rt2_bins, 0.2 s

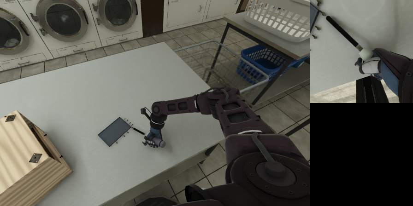R 371 -107 43, -44 84 -33, -7 -40 -91, 0, tips 30 53 86, 17 30 60, 4 28 60, -7 25 55, -17 24 55. Base. Head -26 51. Camera 120 -36 698, 56 -27 -78, -44 -90 0

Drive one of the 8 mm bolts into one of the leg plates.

0 128 128 128 128 128 128 255 128 128 128 128 128 128 128 128 128 127 129 129 128 128 128 128 128 128 128 128
